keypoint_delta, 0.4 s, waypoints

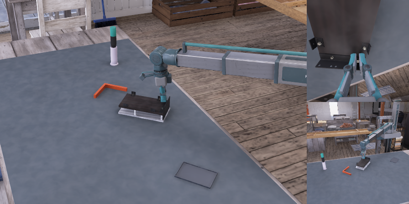R 71 1027 1655, 13 99 -2, 13 0 99, 6. Base. Camera 1097, 1 54 84, 100 -2 0

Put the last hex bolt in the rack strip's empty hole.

R503501500501500505500500496 B500500500
